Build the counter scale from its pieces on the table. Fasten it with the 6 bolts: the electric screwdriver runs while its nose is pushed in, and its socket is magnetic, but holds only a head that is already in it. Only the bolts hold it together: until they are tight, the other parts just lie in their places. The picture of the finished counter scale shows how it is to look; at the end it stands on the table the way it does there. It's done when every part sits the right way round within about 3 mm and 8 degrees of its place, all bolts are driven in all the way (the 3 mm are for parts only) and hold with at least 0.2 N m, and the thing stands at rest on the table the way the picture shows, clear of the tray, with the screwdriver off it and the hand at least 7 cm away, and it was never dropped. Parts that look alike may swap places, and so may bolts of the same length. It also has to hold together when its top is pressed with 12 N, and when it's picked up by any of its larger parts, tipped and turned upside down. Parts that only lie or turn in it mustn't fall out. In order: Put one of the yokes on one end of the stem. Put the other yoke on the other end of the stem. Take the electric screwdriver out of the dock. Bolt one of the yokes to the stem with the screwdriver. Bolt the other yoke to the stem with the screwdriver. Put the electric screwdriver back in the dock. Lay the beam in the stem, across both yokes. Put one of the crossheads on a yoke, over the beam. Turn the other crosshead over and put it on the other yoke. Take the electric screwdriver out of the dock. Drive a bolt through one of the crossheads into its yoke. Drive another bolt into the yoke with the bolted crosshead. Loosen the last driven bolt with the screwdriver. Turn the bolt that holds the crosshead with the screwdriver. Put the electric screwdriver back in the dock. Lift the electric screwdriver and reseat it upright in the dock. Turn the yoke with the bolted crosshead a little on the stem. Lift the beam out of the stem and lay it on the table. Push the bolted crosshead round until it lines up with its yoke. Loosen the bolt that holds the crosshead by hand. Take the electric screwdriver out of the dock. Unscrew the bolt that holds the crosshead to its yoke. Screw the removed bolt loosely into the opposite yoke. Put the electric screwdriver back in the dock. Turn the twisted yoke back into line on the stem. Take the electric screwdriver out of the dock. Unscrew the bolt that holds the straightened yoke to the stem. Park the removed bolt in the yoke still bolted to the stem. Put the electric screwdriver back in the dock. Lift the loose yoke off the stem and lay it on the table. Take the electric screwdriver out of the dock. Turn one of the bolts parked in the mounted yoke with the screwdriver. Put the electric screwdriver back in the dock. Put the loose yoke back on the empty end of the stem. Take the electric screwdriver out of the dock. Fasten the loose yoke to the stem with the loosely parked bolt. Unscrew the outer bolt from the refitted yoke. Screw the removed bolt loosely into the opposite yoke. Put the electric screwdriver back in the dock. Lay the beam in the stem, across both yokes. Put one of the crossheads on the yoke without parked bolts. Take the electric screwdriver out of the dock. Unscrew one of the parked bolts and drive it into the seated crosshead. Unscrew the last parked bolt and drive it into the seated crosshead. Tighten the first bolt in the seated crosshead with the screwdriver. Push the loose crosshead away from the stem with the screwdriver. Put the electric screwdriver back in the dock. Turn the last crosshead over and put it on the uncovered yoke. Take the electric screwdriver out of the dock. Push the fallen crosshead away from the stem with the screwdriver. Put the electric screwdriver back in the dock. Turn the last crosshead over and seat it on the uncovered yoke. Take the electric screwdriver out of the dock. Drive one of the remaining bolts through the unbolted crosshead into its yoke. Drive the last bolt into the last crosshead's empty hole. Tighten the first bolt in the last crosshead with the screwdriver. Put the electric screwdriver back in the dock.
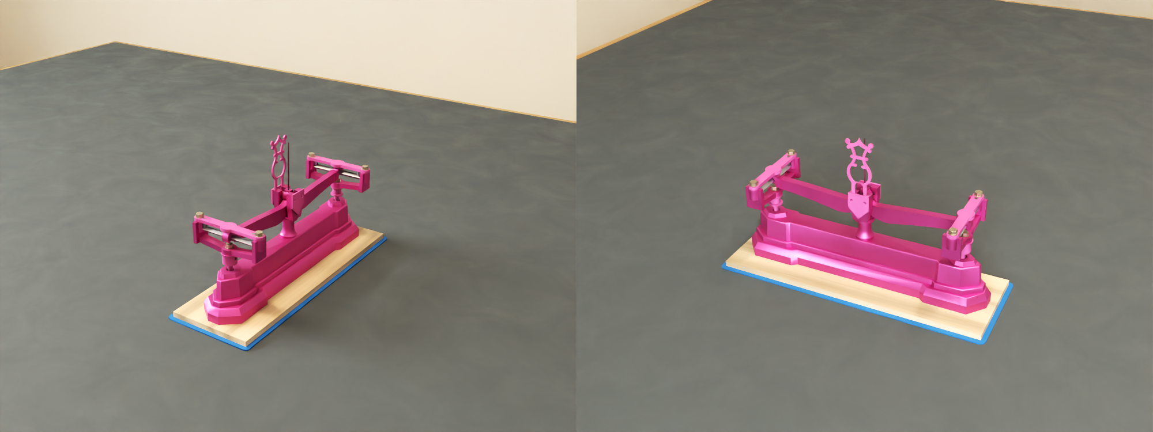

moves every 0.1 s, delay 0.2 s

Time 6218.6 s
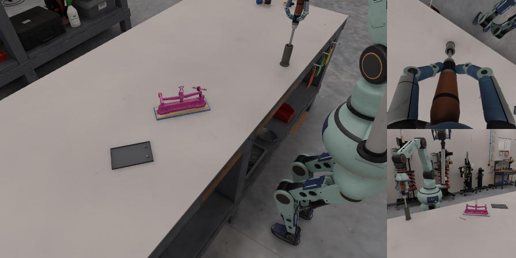C546 R608653560502600500440501420022t500475646i514507642m486507642e624550485

R500504500
R500503500
hold
hold
